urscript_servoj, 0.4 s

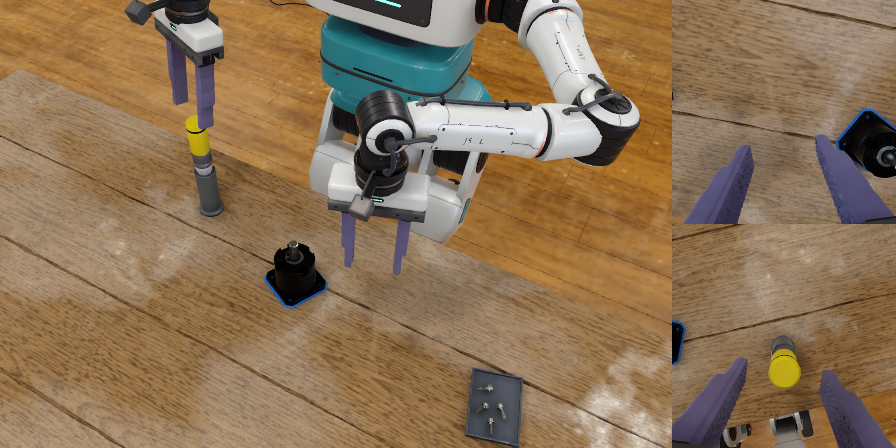R joints 100 45 -79 113 97 -104 91, 424 -188 241, 11 -4 -99, -37 -93 0, 70. L joints 88 38 -77 90 88 -101 -109, 507 195 167, 0 0 -100, 33 -94 0, 60. Torso joints 310. Base. Camera 1085 457 945, -58 -33 -74, -49 87 0
servoj([1.7537, 0.7792, -1.3775, 1.9674, 1.6977, -1.8132, 1.5836]) # right
rq_move(115) # right
servoj([1.5297, 0.6550, -1.3502, 1.5639, 1.5349, -1.7590, -1.9057]) # left
rq_move(135) # left
set_torso([0.310])
set_base([0.000, 0.000, 0.0000])

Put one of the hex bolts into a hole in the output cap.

servoj([1.7469, 0.7811, -1.3816, 1.9724, 1.6906, -1.8073, 1.5851]) # right
servoj([1.4875, 0.8303, -1.3362, 1.5244, 1.5041, -1.7388, -2.1244]) # left
set_torso([0.314])
set_base([0.000, 0.000, 0.0005])
